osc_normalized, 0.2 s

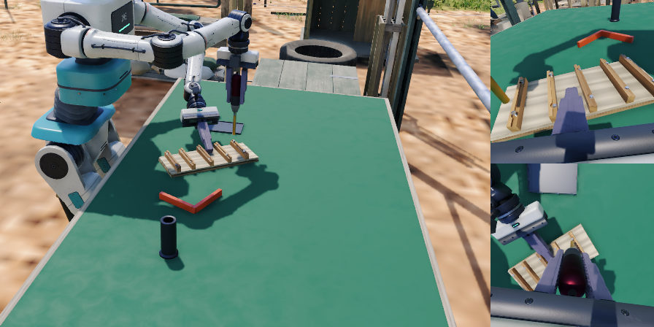R 523 -10 954, 0 1 -100, 99 -11 0, 33. L 450 -72 791, 41 -79 -45, -89 -45 0, 0. Base. Camera 729 -1654 1598, -9 88 -47, 99 13 6

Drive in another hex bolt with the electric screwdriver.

[0.003, 0.011, -0.075, 0.000, 0.000, 0.000, 1.00, 0.000, 0.000, 0.000, 0.000, 0.000, 0.000, 1.00, 0.000, 0.000, 0.000]
